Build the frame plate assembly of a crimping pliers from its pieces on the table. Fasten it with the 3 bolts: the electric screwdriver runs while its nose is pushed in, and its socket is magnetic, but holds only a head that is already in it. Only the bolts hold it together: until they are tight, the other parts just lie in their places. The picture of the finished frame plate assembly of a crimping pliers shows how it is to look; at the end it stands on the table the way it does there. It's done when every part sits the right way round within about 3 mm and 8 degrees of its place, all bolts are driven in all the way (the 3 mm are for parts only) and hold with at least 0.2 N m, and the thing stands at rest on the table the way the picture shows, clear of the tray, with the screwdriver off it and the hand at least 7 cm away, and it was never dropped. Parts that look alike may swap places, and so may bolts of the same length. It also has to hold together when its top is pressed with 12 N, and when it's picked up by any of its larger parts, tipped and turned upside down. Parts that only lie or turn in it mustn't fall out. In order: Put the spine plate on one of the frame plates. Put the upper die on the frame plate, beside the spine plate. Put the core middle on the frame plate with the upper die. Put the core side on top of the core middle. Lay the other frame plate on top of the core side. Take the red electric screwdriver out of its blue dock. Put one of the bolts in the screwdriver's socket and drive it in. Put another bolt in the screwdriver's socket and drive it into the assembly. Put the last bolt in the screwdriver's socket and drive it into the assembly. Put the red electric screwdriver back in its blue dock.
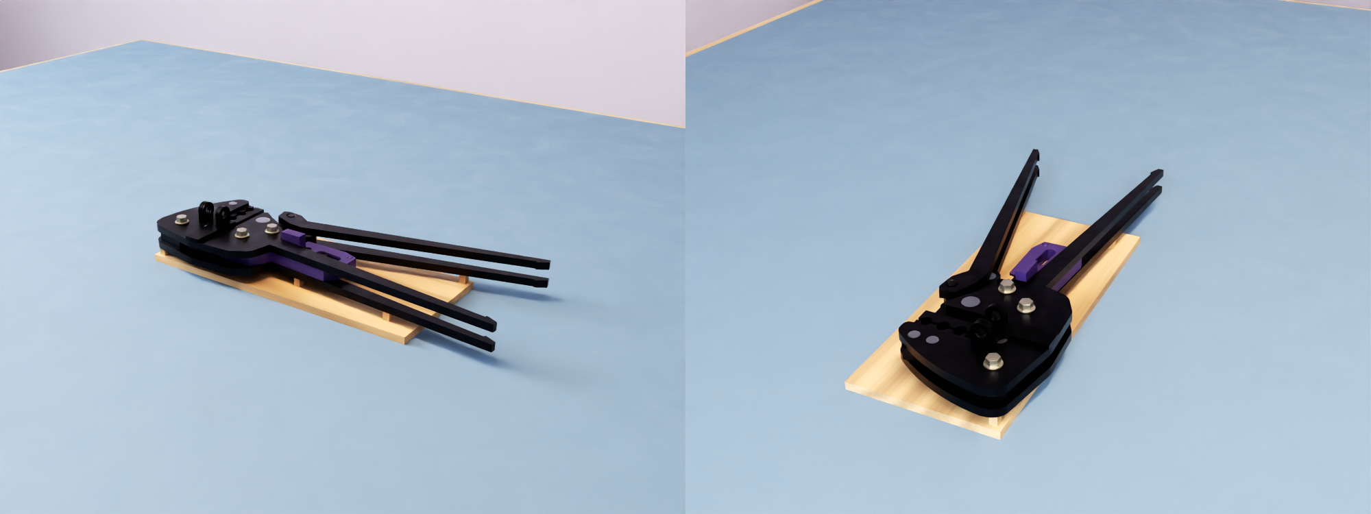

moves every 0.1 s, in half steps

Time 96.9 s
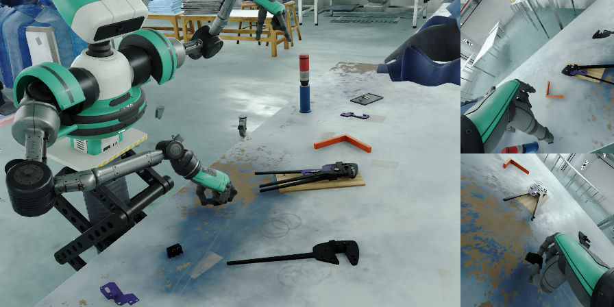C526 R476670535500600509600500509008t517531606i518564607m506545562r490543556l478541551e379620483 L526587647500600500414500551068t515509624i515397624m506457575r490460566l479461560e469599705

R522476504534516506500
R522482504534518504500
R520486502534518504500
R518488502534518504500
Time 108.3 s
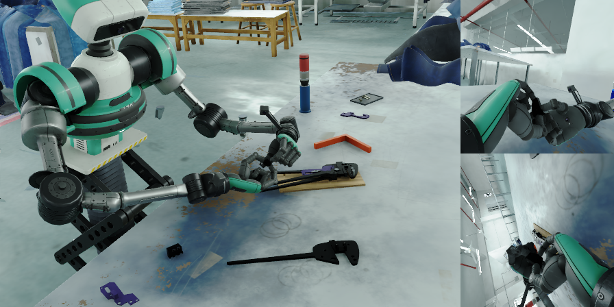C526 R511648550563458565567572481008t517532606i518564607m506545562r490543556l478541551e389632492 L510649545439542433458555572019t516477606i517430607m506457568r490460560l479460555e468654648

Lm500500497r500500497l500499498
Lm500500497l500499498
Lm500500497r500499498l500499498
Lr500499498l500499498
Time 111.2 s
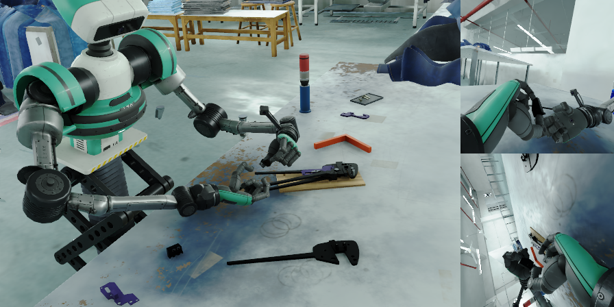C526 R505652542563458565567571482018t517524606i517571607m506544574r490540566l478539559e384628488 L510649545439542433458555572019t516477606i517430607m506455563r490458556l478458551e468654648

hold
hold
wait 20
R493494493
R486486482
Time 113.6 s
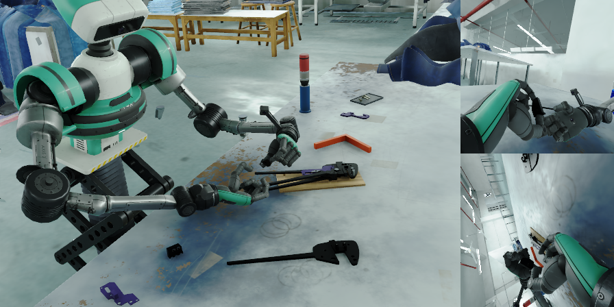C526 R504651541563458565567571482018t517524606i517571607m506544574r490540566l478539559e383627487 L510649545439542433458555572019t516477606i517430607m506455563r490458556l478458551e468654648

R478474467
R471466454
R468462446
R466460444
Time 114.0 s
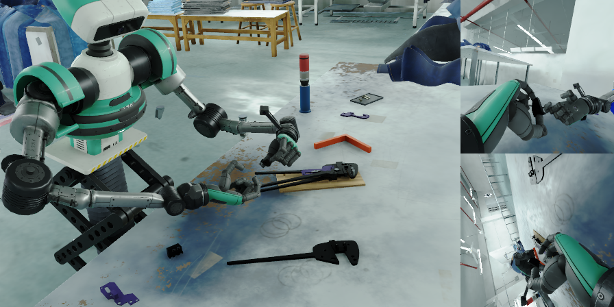C526 R498644531563458565567572481018t517524606i517571607m506544574r490540566l478539559e377618482 L510649545439542433458555572019t516477606i517430607m506455563r490458556l478458551e468654648

R469462450
R473468457
R478474465
R483480474
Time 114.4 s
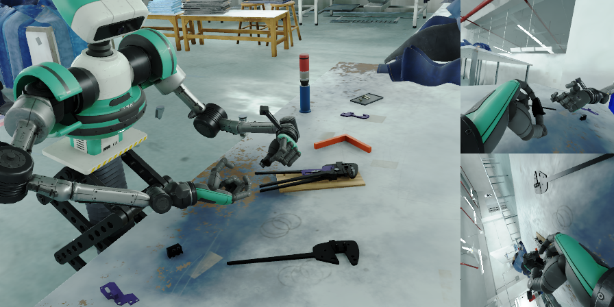C526 R492638523563458566567572482018t517524606i517571607m506544574r490540566l478539559e371608479 L510649545439542433458555572019t516477606i517430607m506455563r490458556l478458551e468654648

R489488487
hold
R500498500
hold
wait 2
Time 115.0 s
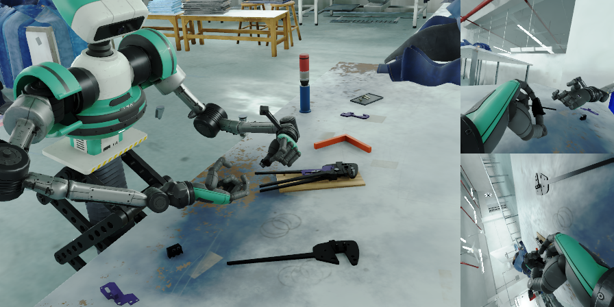C526 R491637521562458566568571482018t517524606i517571607m506544574r490540566l478539559e369607479 L510649545439542433458555572019t516477606i517430607m506455563r490458556l478458551e468654648

B500502493
Lt501492498 B499505481
B498509466
B497512453
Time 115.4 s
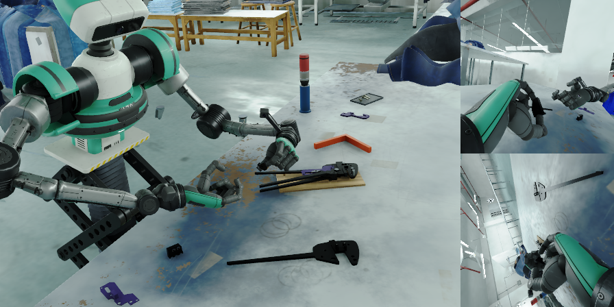C526 R486637516567458561566571477018t517524606i517571607m506544574r490540566l478539559e363607482 L506649538434542438463555575019t517477607i517430607m506455563r490458556l478458551e471654645

B496515441
B496517433
B496518428
B496519426
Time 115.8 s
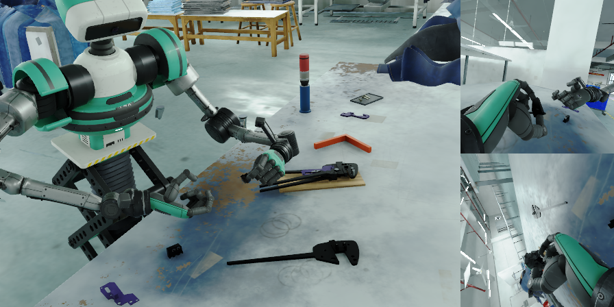C526 R468637505578458546560571464018t517524606i517571607m506544574r490540566l478539559e342607494 L492649522423542452479555581019t517477607i517430607m506455563r490458556l478458551e479654634

B496519427
B496518431
B497515439
B497512450
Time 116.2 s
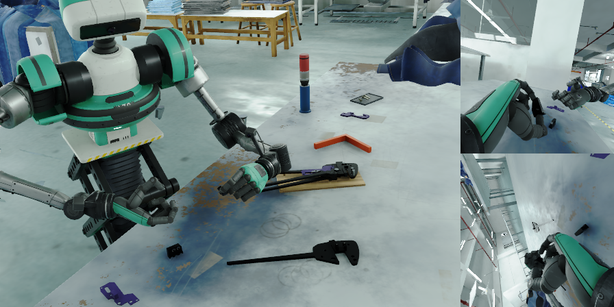C526 R449637497585458531552571453018t517524606i517571607m506544574r490540566l478539559e323607512 L476649509415542468495555583019t517477607i517430607m506455563r490458556l478458551e485654622

B498509464
L500500500 B498506479
hold
hold
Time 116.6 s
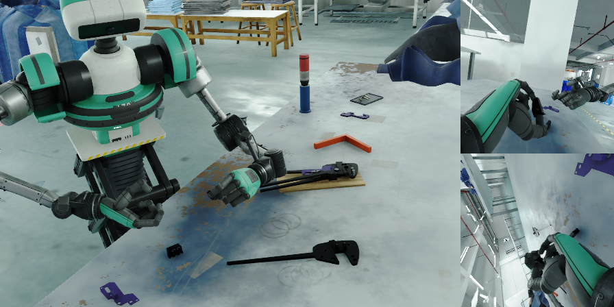C526 R444637496587458526550571451018t517524606i517571607m506544574r490540566l478539559e317607519 L472649507414542472500555584019t517477607i517430607m506455563r490458556l478458551e487654617

hold
hold
hold
hold
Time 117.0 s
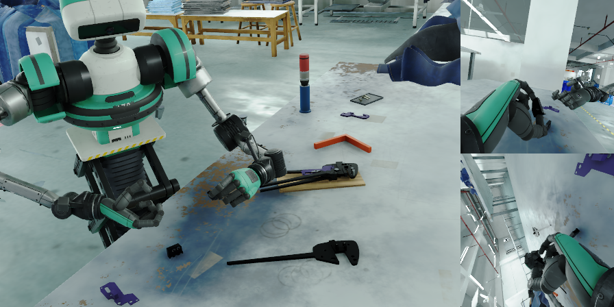C526 R444637495587458526550571451018t517524606i517571607m506544574r490540566l478539559e317607519 L472649507414542472500555584019t517477607i517430607m506455563r490458556l478458551e487654617

hold
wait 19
L506498505500500498500
L517494514503498494500
L535490526505496491500
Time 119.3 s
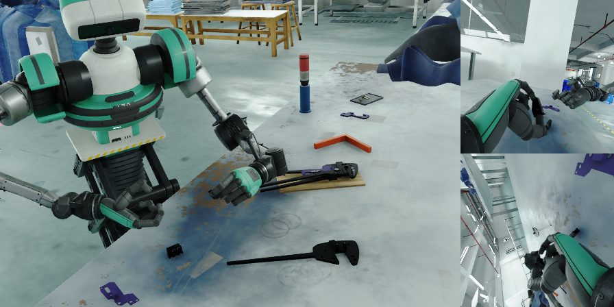C526 R444637495587458526550571451018t517524606i517571607m506544574r490540566l478539559e317607519 L473648508415544472500554584019t517477607i517430607m506455563r490458556l478458551e488654618

L558486541510494485500
L573486551512494479500
L580488556513494477500
L582490560513494477500
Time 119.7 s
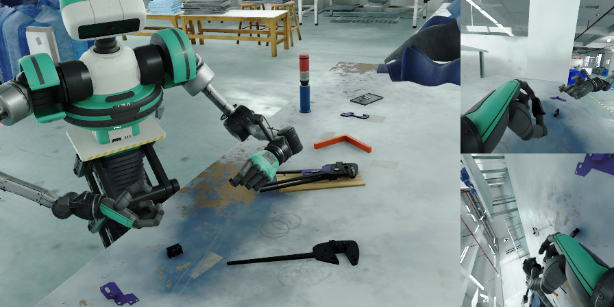C526 R444637496587458526550571451018t517524606i517571607m506544574r490540566l478539559e317607519 L488647518423557472503547588019t517477607i517430607m506455563r490458556l478458551e496649627

L584492560513492475500
L584496560513492475500
L584498558513492475500
L584500558513492475500e535458542
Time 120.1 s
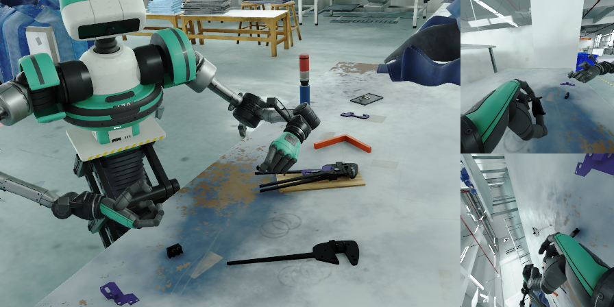C526 R444637496587458526550571451018t517524606i517571607m506544574r490540566l478539559e317607519 L506646531436572474505538592019t517477607i517430607m506455563r490458556l478458551e504642637

L582502558515494476500
L582504558515494476500
L582502558513492475500
L582504558513492475500
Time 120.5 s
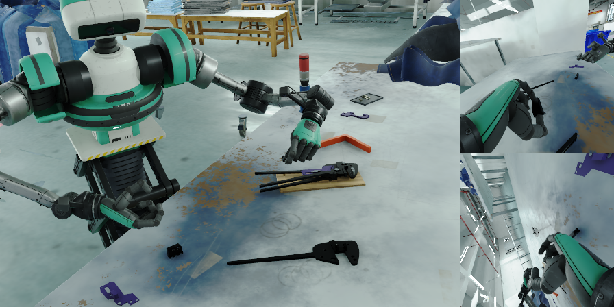C526 R444637495587458526550571451018t517524606i517571607m506544574r490540566l478539559e317607519 L525648543452585478505528596019t517477607i517430607m506455563r490458556l478458551e509634646

L578508557515492476500
L576512557515492476500
L578514555513492475500
L580516556513492475500
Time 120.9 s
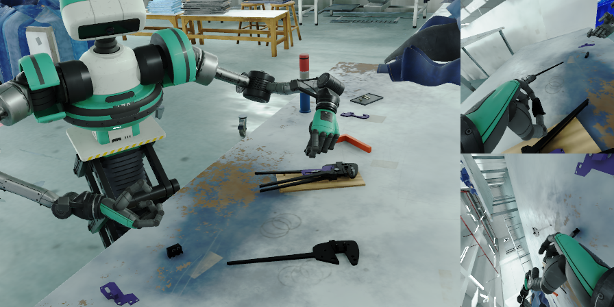C526 R444637496587458526550571451018t517524606i517571607m506544574r490540566l478539559e317607519 L542650555469594485503517598019t517477607i517430607m506455563r490458556l478458551e512628652

L580518558515492476500
L580518556515492476500
L582522556513492477500
L580524554513494477500e507476511
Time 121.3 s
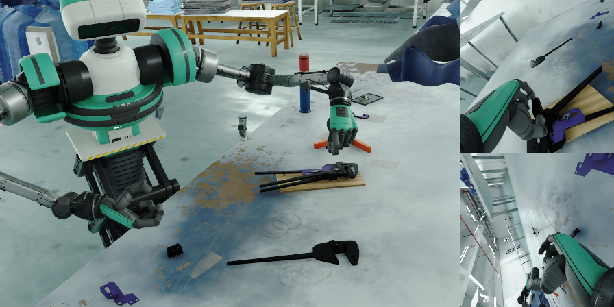C526 R444637496587458526550571451018t517524606i517571607m506544574r490540566l478539559e317607519 L560655568486599493499507600019t517477607i517430607m506455563r490458556l478458551e513623655

L575526551513494477500
L564532542510494479500
L547540532508494485500
L530542520505496491500
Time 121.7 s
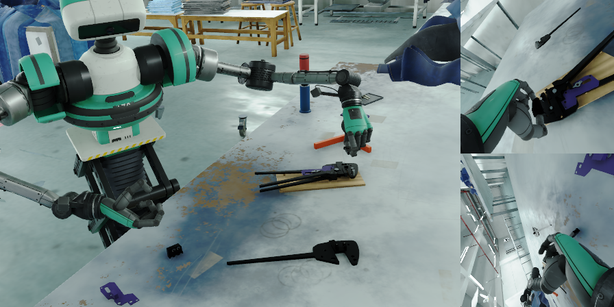C526 R444637496587458526550571451018t517524606i517571607m506544574r490540566l478539559e317607519 L574662577500600500496500600019t517477607i517430607m506455563r490458556l478458551e514621656

L513540512
L504530504
L500514502500500498500
hold
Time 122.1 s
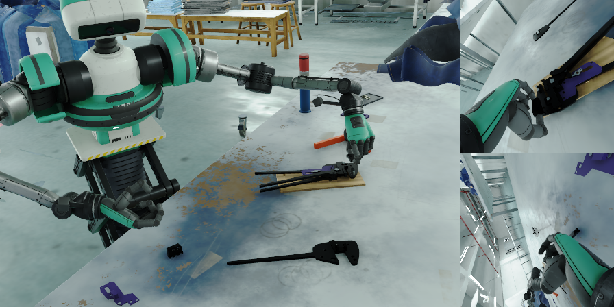C526 R444637496587458526550571451018t517524606i517571607m506544574r490540566l478539559e317607519 L576669579502600501495499600019t517477607i517430607m506455563r490458556l478458551e513623656

hold
hold
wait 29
L498500498
L499506494502500500500
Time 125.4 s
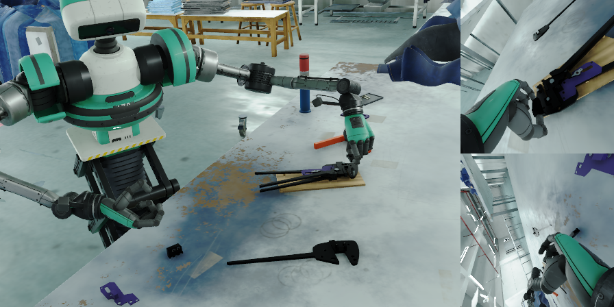C526 R444637496587458526550571451018t517524606i517571607m506544574r490540566l478539559e317607519 L576669579502600501495499600019t517477607i517430607m506455563r490458556l478458551e513623656

L497514490502502502500
L497518492
L499516494
L498508498
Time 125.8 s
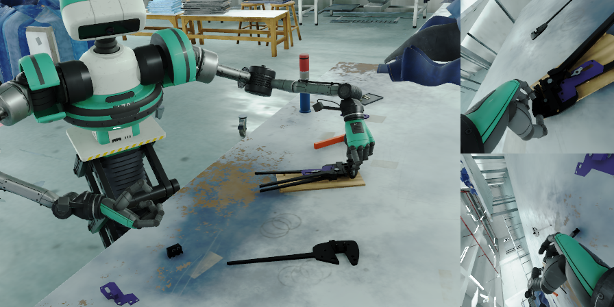C526 R444637495587458526550571451018t517524606i517571607m506544574r490540566l478539559e317607519 L576672577501600502496498600019t517477607i517430607m506455563r490458556l478458551e513624653

hold
hold
hold
L500500500
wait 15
L500500502
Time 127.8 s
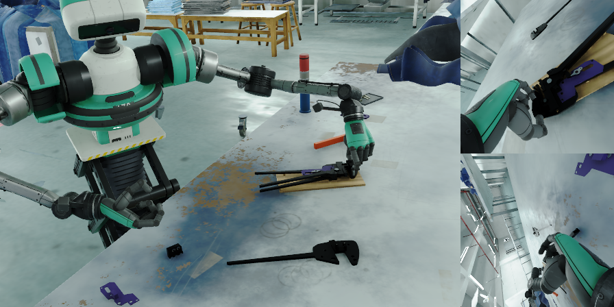C526 R444637496587458526550571451018t517524606i517571607m506544574r490540566l478539559e317607519 L576673577501600502496498600019t517477607i517430607m506455563r490458556l478458551e513624653

L500502502
L500504502500502500500
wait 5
L500500500
hold
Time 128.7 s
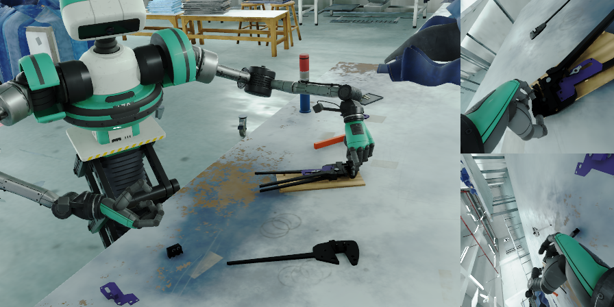C526 R444637496587458526550571451018t517524606i517571607m506544574r490540566l478539559e317607519 L576673577501600502497498600019t517477607i517431607m506455563r490458556l478458551e513625653

L500502500
hold
Li501509497
hold
hold
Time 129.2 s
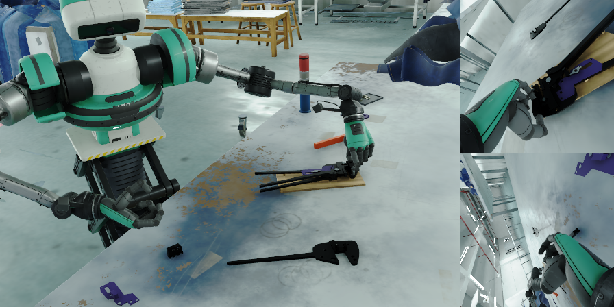C526 R444637496587458526550571451018t517524606i517571607m506544574r490540566l478539559e317607519 L576673577501600502497498600019t517477607i517431607m506455563r490458556l478458551e513625653

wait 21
Lt500491497
Lt500495498i501506498
Lt500499500i500501500
Lt500501500i500499500
Lt500502500i500499500
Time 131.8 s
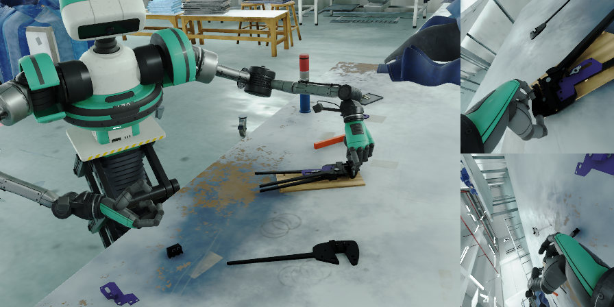C526 R444637496587458526550571451018t517524606i517571607m506544574r490540566l478539559e317607519 L576673577501600502497498600021t517478607i517429607m506455563r490458556l478458551e513625653

Lt500503500i500498500
Lt500503500i500498500
Lt498504500i499496500
hold
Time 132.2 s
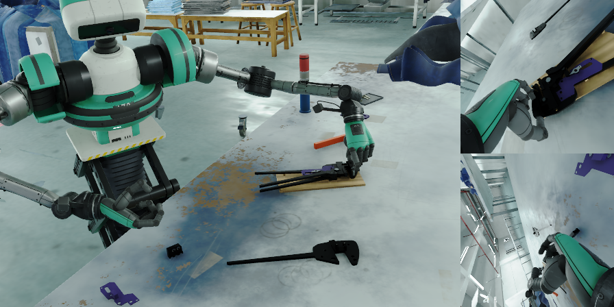C526 R444637496587458526550571451018t517524606i517571607m506544574r490540566l478539559e317607519 L576673577501600502497498600026t516482607i517427606m506455563r490457556l478458551e513625653

Lt499502500i499496501m500500501r500500501
Lt501500500
L500496500i499497501
L498486500
L500472500i500499501
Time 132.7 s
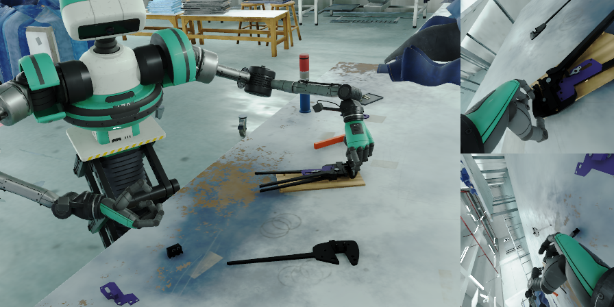C526 R444637496587458526550571451018t517524606i517571607m506544574r490540566l478539559e317607519 L576672577501600502497498600028t516483607i516423607m506455564r490457557l478458551e513624653

L500458500m500501504r500502504l500502504
L500454498i500501500m500501507r500502506l501503505
L502460500i500501500m500501507r500502506l501502506
L502472500m500500506r500501505l500501505
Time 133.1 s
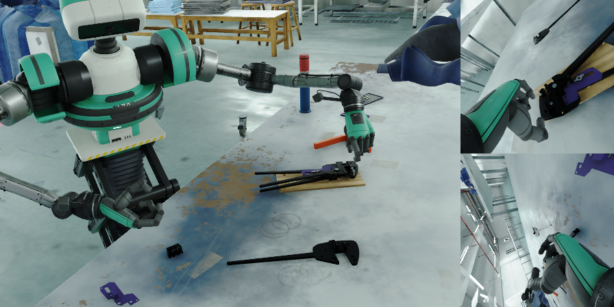C526 R444637496587458526550571451018t517524606i517571607m506544574r490540566l478539559e317607519 L576664577501600502497498600028t516483607i516424607m506457570r490460562l479461556e514621654

hold
L500496500r500500502
Lm500500501l500500501
Lm500500501
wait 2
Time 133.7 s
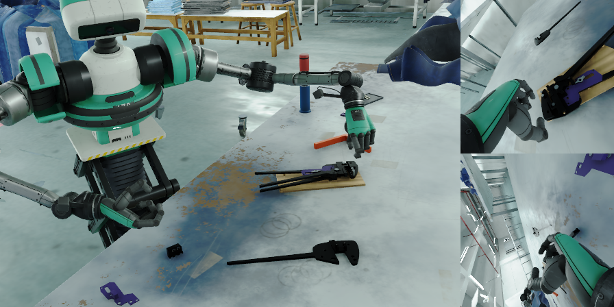C526 R444637496587458526550571451018t517524606i517571607m506544574r490540566l478539559e317607519 L576662577501600502497498600027t516483607i516424607m506456574r490460566l479461560e515621654

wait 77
L498488500
L496472500
L479462490
L459460475
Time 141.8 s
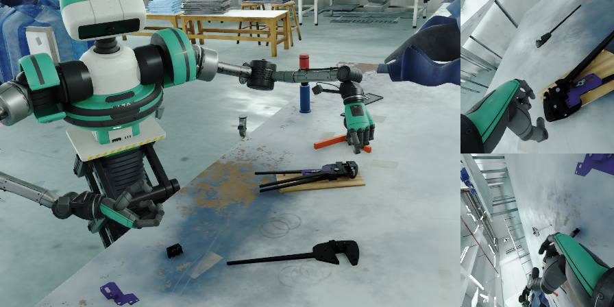C526 R444637496587458526550571451018t517524606i517571607m506544574r490540566l478539559e317607519 L574657576501600502496498600027t516483607i516424607m506456574r490460566l479461560e515619655

L441462467
L436464464
L439470467
L447474470
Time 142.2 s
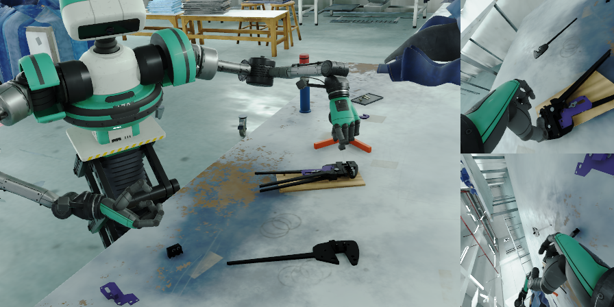C526 R444637496587458526550571451018t517524606i517571607m506544574r490540566l478539559e317607519 L562650569502600502496498600027t516483607i516424607m506456574r490460566l479461560e515618658

L458478477
L466484482t500499500
L479490490
hold
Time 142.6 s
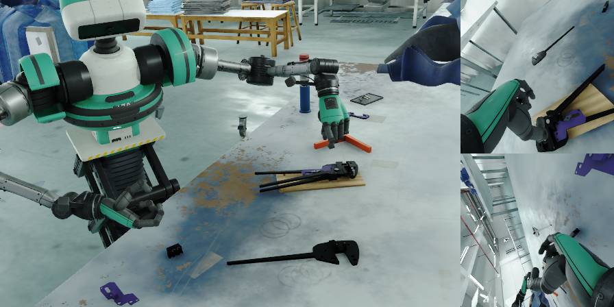C526 R444637496587458526550571451018t517524606i517571607m506544574r490540566l478539559e317607519 L554647565501600502496498600027t516482607i516424607m506456574r490460566l479461560e515617658

hold
hold
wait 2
B500497506
B499492518
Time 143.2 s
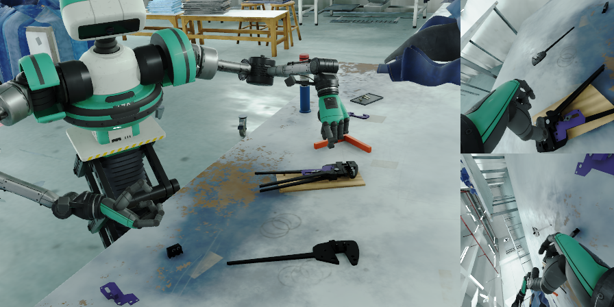C526 R445637496587458527550571451018t517524606i517571607m506544574r490540566l478539559e317607518 L555647566501600502496498600027t516482607i516424607m506456574r490460566l479461560e514617659

B498486532
B498480545
B498474557
B497470566
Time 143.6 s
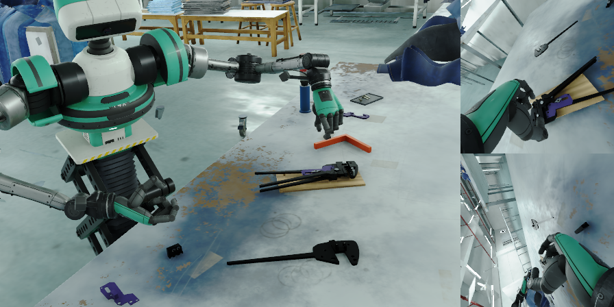C526 R453637500583458537556571458018t517524606i517571607m506544574r490540566l478539559e324607506 L553647583501600502483498599027t516482607i516424607m506456574r490460566l479461560e501617670

B497468572
B497467574
B497467573
B498469569
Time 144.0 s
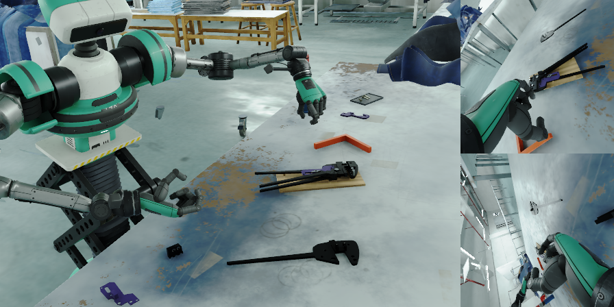C526 R466637510573458554564571471018t517524606i517571607m506544574r490540566l478539559e338607488 L546647612500600502463498593027t516482607i516424607m506456574r490460566l479461560e477617687

B498473562
B498477551
B498483537
B499490523
